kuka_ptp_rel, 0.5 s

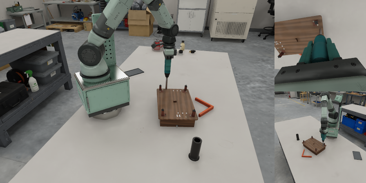R joints -59 31 28 114 -24 40 41, 68 398 226, 2 0 -100, -88 47 -2, 36. Camera 920 -245 697, -76 39 -52, 46 89 -2

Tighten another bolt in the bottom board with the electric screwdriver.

PTP_REL {A1 -0.13, A2 0.41, A3 -0.29, A4 0.09, A5 -0.30, A6 -0.48, A7 0.14}
GRIP(0.0)
